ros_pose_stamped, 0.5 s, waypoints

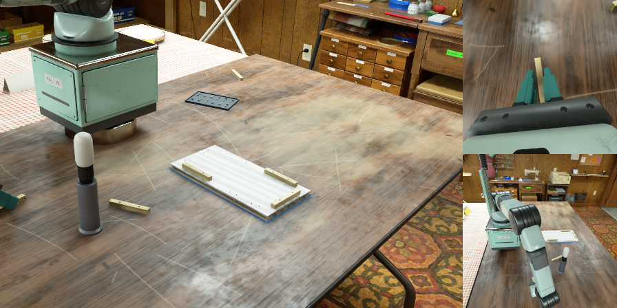R 181 -380 20, -14 69 -71, 98 20 0, 18. Camera 1155 -823 655, -57 68 -46, 75 66 5
pose: {position: {x: 0.1807, y: -0.3798, z: 0.0199}, orientation: {x: -0.585, y: -0.715, z: -0.242, w: 0.296}}
gripper: {position: 0.0184}

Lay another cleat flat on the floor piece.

pose: {position: {x: 0.1814, y: -0.3791, z: 0.0331}, orientation: {x: -0.586, y: -0.718, z: -0.240, w: 0.288}}
gripper: {position: 0.0002}
